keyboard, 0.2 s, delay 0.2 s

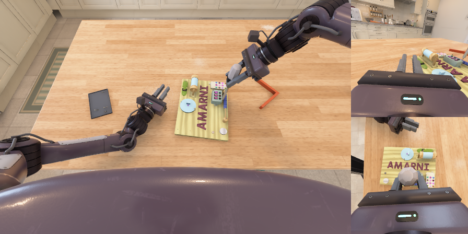R 205 454 400, -58 81 -1, -1 0 100, 34. L -48 563 440, 50 0 86, 86 0 -50, 16. Base. Head 0 62. Camera 642, 0 89 47, 100 0 0

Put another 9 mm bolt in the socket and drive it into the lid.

R> a1 f2 x34
